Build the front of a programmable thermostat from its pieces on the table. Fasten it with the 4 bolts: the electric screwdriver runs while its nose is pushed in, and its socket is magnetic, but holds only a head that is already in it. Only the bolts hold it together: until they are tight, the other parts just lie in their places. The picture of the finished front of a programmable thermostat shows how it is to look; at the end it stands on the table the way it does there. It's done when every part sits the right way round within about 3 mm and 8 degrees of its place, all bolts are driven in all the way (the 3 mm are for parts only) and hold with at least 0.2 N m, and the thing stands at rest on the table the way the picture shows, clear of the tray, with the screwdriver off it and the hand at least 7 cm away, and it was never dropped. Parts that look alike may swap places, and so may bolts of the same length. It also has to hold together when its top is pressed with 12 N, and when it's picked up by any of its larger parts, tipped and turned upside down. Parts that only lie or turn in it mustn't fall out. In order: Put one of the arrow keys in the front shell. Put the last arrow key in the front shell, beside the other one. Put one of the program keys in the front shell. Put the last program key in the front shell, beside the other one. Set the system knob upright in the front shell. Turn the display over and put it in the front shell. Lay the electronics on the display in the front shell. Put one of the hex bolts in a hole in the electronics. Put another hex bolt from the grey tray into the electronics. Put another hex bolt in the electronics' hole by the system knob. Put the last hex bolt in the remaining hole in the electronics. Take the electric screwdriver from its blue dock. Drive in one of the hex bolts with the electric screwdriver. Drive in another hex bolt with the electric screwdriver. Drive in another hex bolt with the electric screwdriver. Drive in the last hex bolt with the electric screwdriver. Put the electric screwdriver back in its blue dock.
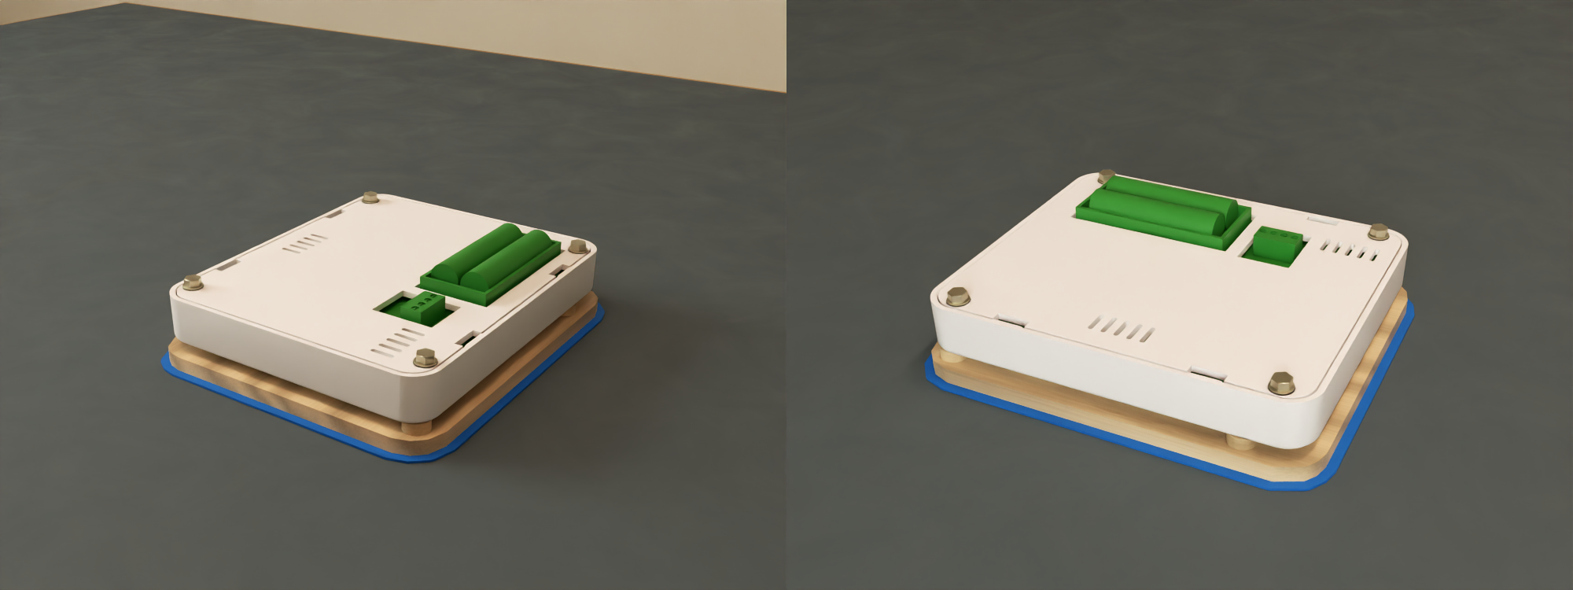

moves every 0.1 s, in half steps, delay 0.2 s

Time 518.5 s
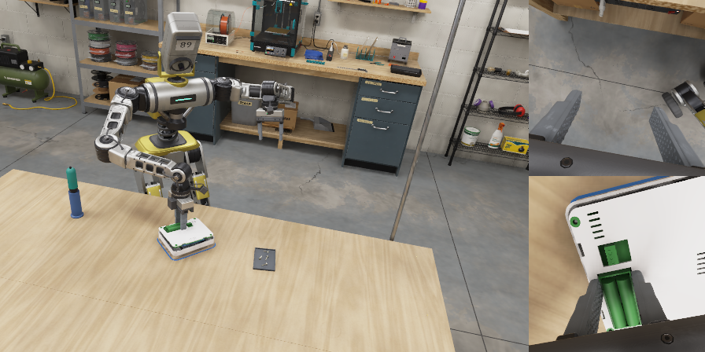C529 R447747577500600494559495420034e378685601 L526696674512598483404516522078e541669748

R503506501
R503502503497500499500
R503500503
R503500503
hold
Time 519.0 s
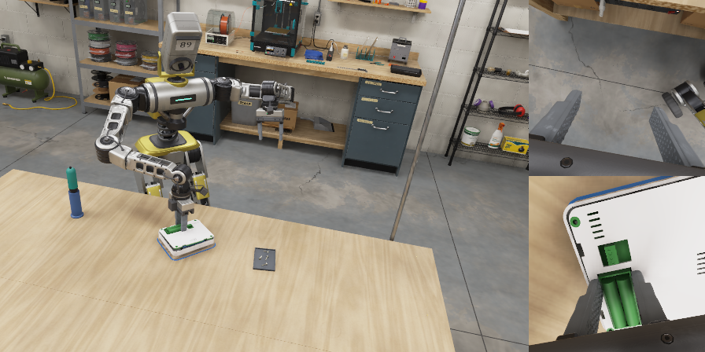C529 R448749577501600493559494420034e378685601 L526696674512598483404516522078e541669748

R501500502501500497500
R501502502503500497500
R498502501505500496500
R498502501503500497500
R498500501501498497500
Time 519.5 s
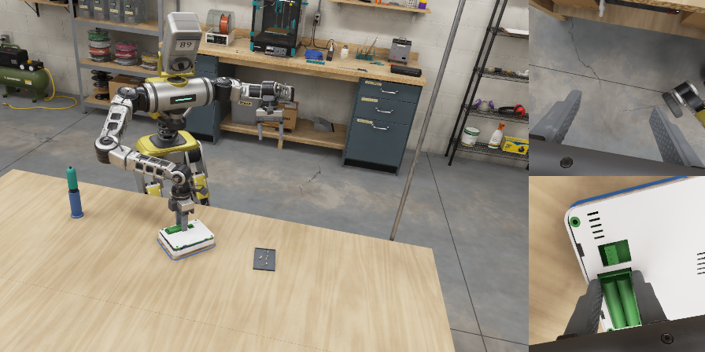C529 R448749577504600495559494419034e378686601 L526696674512598483404516522078e541669748

hold
R500498500500500500500
hold
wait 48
R497498503
hold
